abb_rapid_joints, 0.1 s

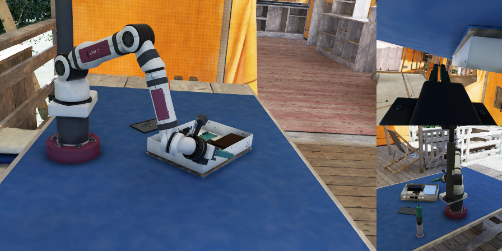R joints 40 60 98 71 76 -2, 491 -120 73, 73 57 -38, -64 76 -8, 6. Camera 283 -1167 557, 7 93 -35, 100 -5 8
MoveAbsJ [39.8,60.2,97.5,71.2,76.4,-2.4], vmax, fine, tool0;
g_MoveTo 6.1;

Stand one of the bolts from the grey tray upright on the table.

MoveAbsJ [41.6,66.1,96.6,78.8,77.8,-2.9], vmax, fine, tool0;
g_MoveTo 3.9;
